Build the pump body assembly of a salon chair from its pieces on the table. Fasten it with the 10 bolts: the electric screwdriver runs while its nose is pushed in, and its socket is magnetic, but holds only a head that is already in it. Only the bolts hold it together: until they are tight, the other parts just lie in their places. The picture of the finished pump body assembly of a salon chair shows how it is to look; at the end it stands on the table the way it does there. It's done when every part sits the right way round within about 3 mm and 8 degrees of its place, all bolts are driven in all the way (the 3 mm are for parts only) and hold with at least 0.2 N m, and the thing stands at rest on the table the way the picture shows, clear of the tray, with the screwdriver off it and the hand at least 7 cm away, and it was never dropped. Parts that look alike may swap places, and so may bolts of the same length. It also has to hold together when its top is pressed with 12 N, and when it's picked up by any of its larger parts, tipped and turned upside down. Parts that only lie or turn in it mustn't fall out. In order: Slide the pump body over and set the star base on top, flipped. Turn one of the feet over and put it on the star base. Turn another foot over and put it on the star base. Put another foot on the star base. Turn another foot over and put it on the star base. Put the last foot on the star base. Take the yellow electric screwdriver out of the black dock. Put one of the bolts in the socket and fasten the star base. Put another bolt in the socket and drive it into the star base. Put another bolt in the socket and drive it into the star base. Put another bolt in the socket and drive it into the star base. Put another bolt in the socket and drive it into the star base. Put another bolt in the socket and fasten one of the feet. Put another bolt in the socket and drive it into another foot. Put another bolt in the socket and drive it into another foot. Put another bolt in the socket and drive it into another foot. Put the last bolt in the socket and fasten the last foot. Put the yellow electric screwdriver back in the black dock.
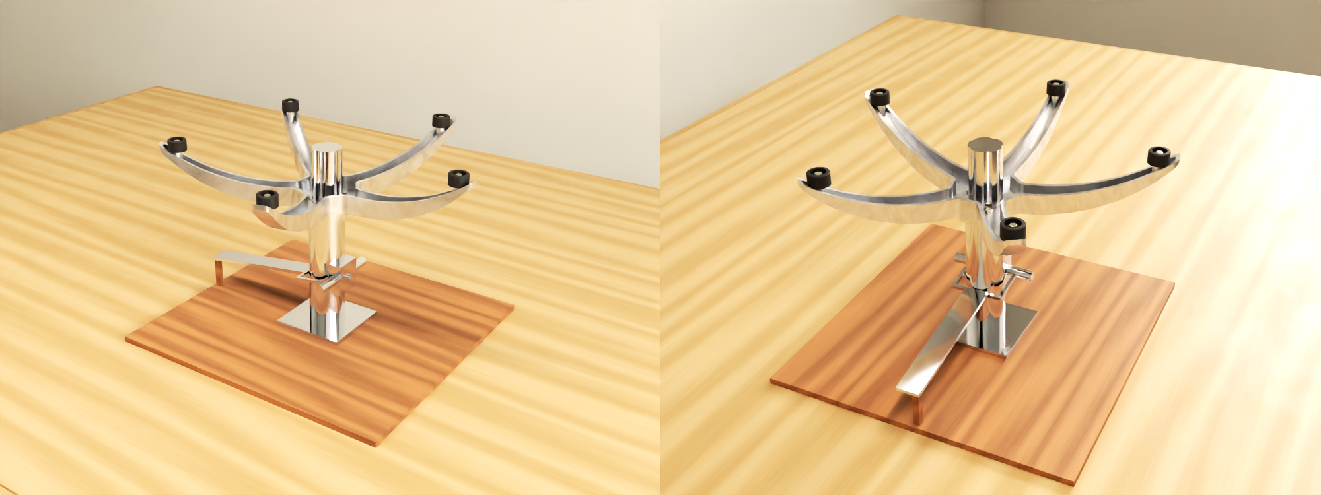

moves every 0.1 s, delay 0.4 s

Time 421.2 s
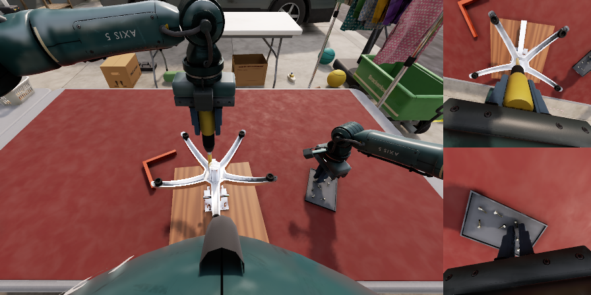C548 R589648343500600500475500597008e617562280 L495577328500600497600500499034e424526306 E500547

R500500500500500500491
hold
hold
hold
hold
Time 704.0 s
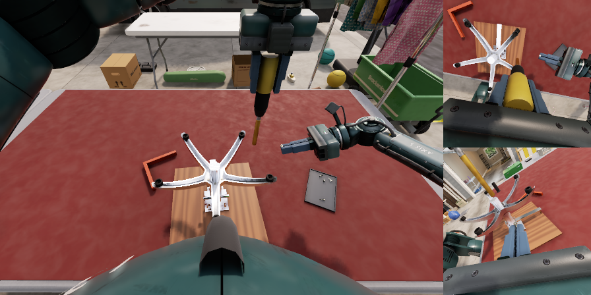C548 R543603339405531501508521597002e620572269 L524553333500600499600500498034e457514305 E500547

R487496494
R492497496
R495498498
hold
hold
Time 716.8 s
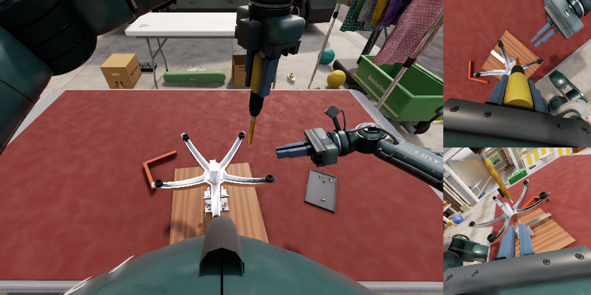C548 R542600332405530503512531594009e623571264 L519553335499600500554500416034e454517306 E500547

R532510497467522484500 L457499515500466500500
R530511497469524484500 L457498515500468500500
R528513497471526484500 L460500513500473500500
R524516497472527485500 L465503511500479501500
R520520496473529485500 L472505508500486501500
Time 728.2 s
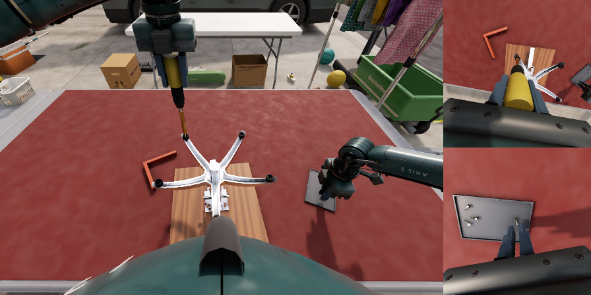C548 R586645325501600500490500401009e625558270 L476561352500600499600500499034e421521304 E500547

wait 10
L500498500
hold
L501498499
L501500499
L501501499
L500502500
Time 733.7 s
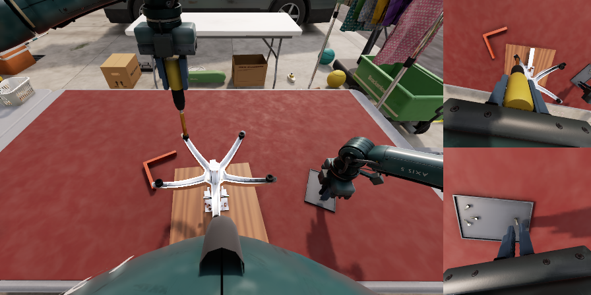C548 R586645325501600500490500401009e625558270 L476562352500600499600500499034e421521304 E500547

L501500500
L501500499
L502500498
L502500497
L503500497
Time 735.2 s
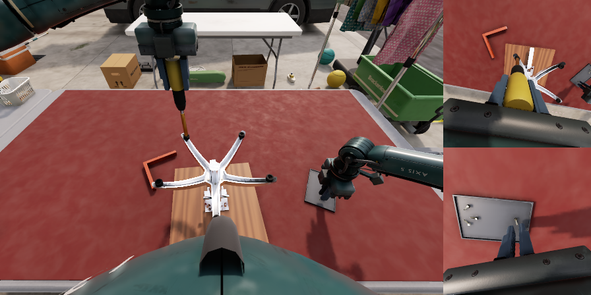C548 R586645325501600500490500401009e625558270 L476562351500600499600500499034e421521304 E500547

hold
hold
L498500500
L497499500
L496499501
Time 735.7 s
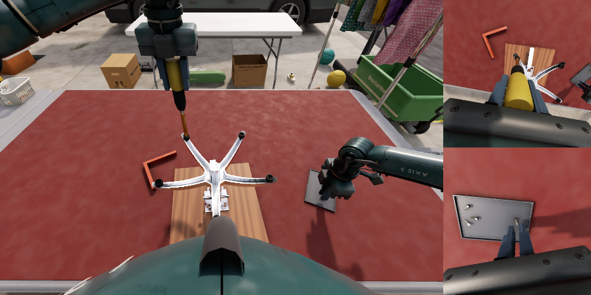C548 R586645325501600500490500401009e625558270 L476562351500600499600500499034e421523305 E500547

L498499502
L499499503
L499500502
L498500502
L499500502
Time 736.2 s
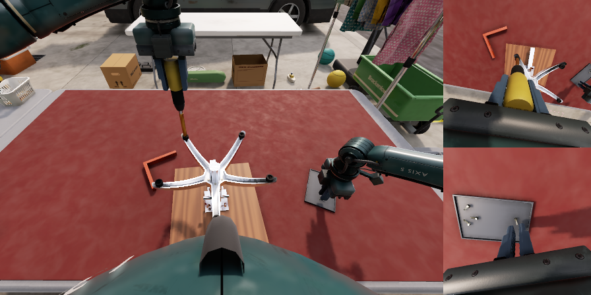C548 R586645325501600500490500401009e625558270 L475562352500600499600500499034e420524304 E500547

L501500502
hold
L502500500
L502500499
L502500498
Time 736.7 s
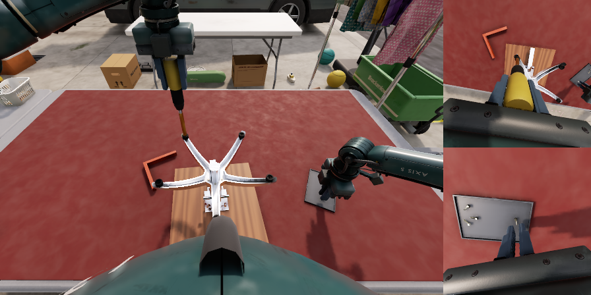C548 R586645325501600500490500401009e625558270 L475562353501600498600499499034e420524305 E500547

L502500498
L501500498
L501499498
L501499497
L501500498
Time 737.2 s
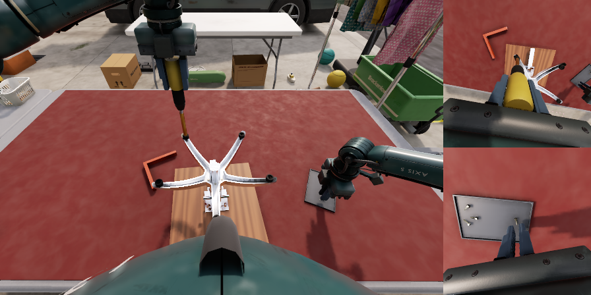C548 R586645325501600500490500401009e625558270 L476562352500600499600500499034e421524305 E500547

L500500499
hold
hold
hold
hold
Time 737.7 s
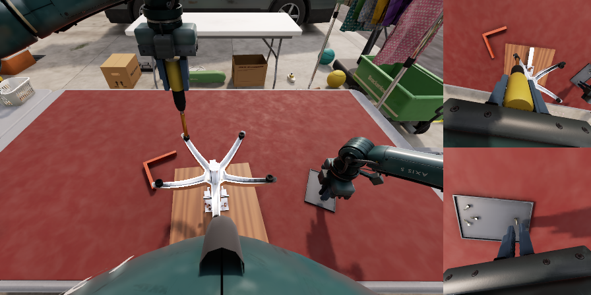C548 R586645325501600500490500401009e625558270 L476562351500600500600500499034e420523304 E500547

Le501509502
hold
hold
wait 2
L500500502
L500500503
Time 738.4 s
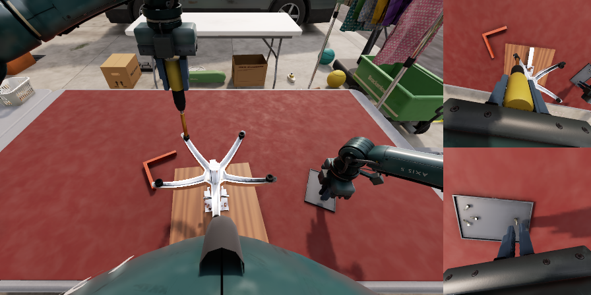C548 R586645325501600500490500401009e625558270 L476562351500600499600500499034e420525305 E500547

L499500503
L499500503
L498499503
L498499503
L498499502
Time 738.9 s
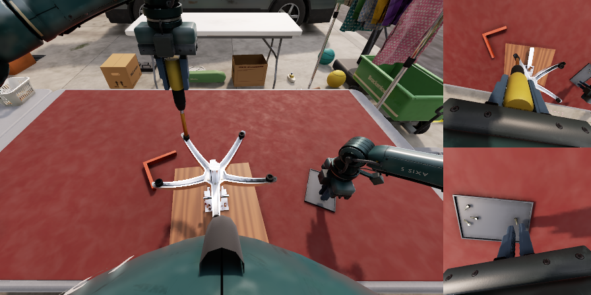C548 R586645325501600500490500401009e625558270 L476562352500600499600500499034e421525305 E500547

L498500500
L498500499
L498500498
L500500498
hold
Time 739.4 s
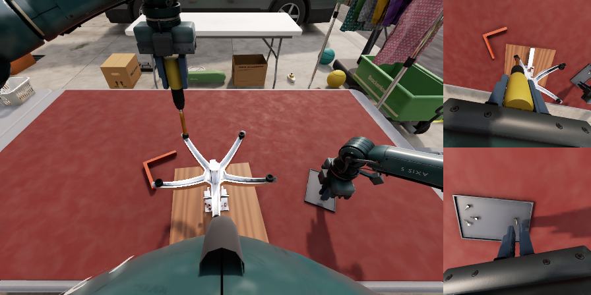C548 R586645325501600500490500401009e625558270 L475562353500600498600500499034e421525305 E500547

L501500498
L501499498
L502500498
L502500498
L503499498
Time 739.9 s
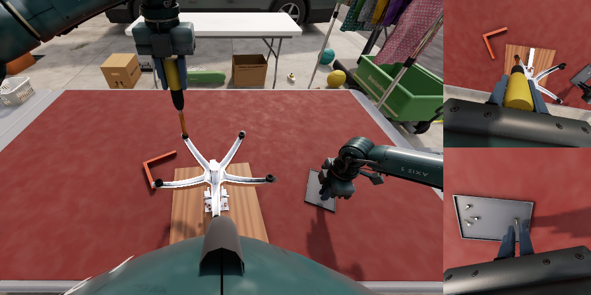C548 R586645325501600500490500401009e625558270 L475562352500600499600500499034e420526305 E500547

L502500499
hold
hold
hold
hold
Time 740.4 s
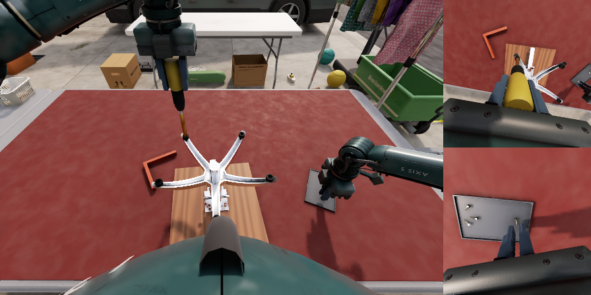C548 R586645325501600500490500401009e625558270 L476562351500600499600500499034e420525305 E500547

hold
hold
Le500506501
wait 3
L501500501
L500499502
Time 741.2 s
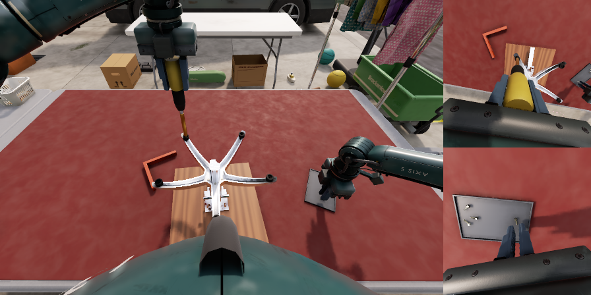C548 R586645325501600500490500401009e625558270 L476562351500600499600500499034e421526305 E500547

L499499503
L498499503
L498499503
L499499502
L499500502
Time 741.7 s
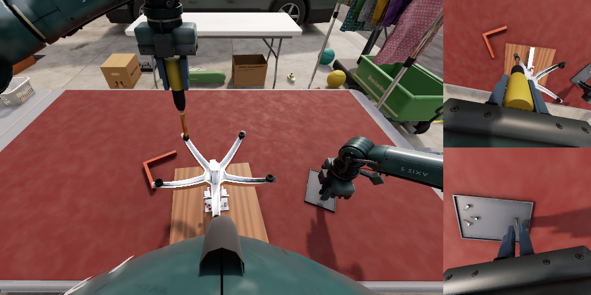C548 R586645325501600500490500401009e625558270 L476562351500600499600500499034e421527305 E500547

hold
L499500500
hold
hold
L500500499
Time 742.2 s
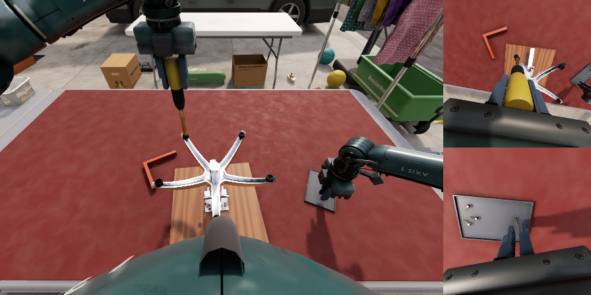C548 R586645325501600500490500401009e625558270 L475562352500600498600500499034e421527305 E500547

hold
L501500498
L502500498
L502499498
L502499499
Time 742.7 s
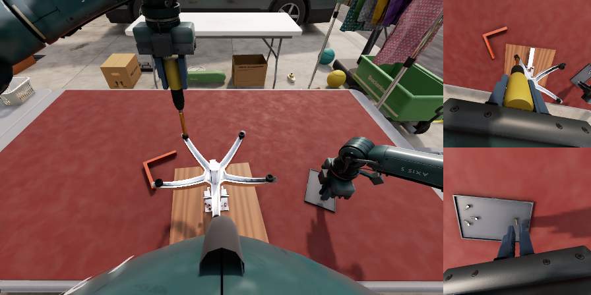C548 R586645325501600500490500401009e625558270 L475562352500600499600500499034e421527305 E500547

L502499499
hold
L501500499
hold
hold
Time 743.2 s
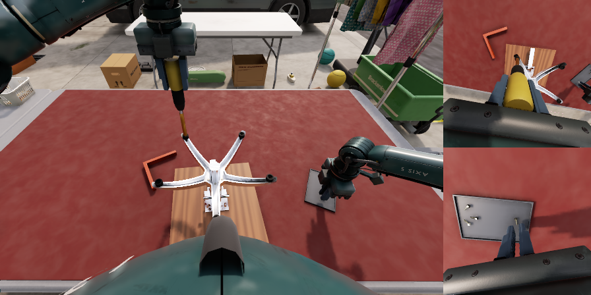C548 R586645325501600500490500401009e625558270 L476562352500600499600500499034e421527305 E500547

hold
hold
hold
hold
hold
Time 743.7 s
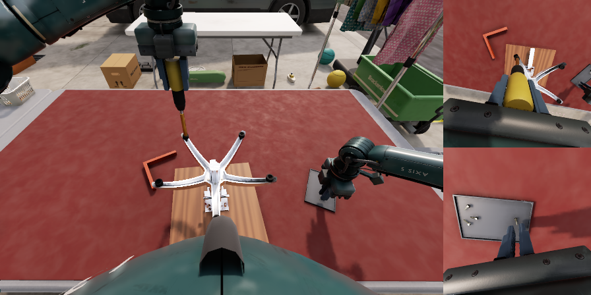C548 R586645325501600500490500401009e625558270 L476562351499600500600501499034e421527305 E500547

hold
hold
hold
hold
hold
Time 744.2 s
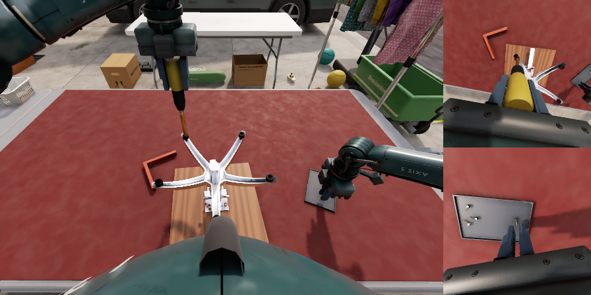C548 R586645325501600500490500401009e625558270 L476562351499600500600501499034e421527305 E500547

hold
hold
hold
hold
hold
hold
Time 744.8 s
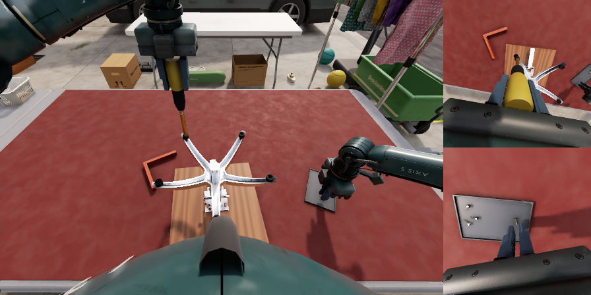C548 R586645325501600500490500401009e625558270 L476562351499600500600501499034e421527305 E500547

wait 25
L500500500
L499501501
L498502502
L498503502
hold
L500503501
L500503500
hold
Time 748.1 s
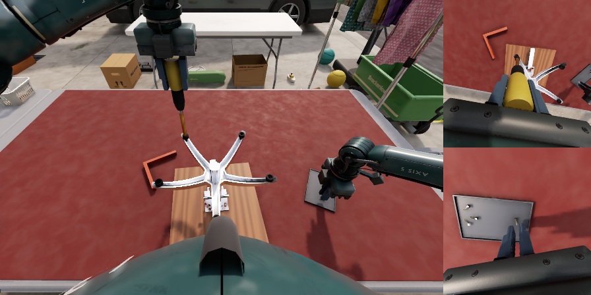C548 R586645325501600500490500401009e625558270 L476562352500600499600500499034e421527305 E500547

L500504501
hold
L500503501
hold
L500503500
hold
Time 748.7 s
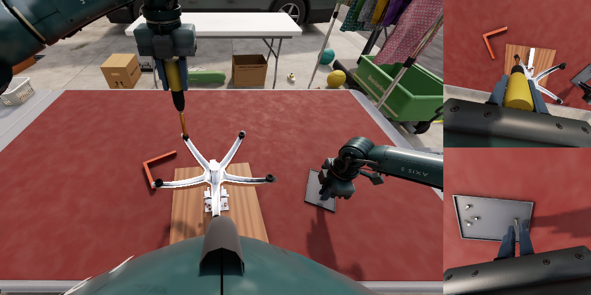C548 R586645325501600500490500401009e625558270 L476563352500600499600500499034e421527305 E500547

L500504501
hold
hold
hold
hold
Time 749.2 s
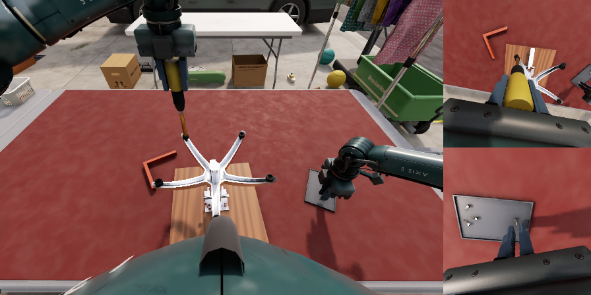C548 R586645325501600500490500401009e625558270 L476563352500600499600500499034e421527305 E500547

hold
hold
hold
L500504500
hold
